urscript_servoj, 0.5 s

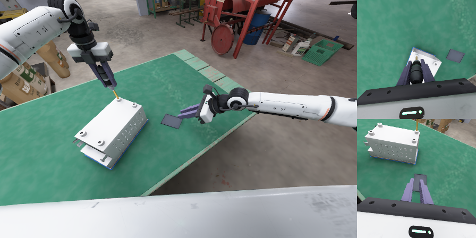R joints 73 48 -96 107 -102 28 -7, 496 -40 139, 31 68 -67, 90 -43 -1, 20. L joints 90 30 -80 52 -96 96 23, 617 291 240, 2 0 -100, 3 -100 0, 30. Torso joints 394. Base. Camera 142 -4 593, 58 -3 -81, -5 -100 0
servoj([1.2708, 0.8415, -1.6745, 1.8686, -1.7722, 0.4818, -0.1179]) # right
rq_move(216) # right
servoj([1.5687, 0.5307, -1.4035, 0.9065, -1.6808, 1.6814, 0.4014]) # left
rq_move(196) # left
set_torso([0.394])
set_base([0.000, 0.000, 0.0000])

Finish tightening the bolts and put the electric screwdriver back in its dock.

servoj([1.2716, 0.8393, -1.6743, 1.8658, -1.7696, 0.4831, -0.1192]) # right
servoj([1.5596, 0.5264, -1.4080, 0.8964, -1.6817, 1.6783, 0.3960]) # left
rq_move(255) # left
set_base([0.000, 0.000, 0.0006])
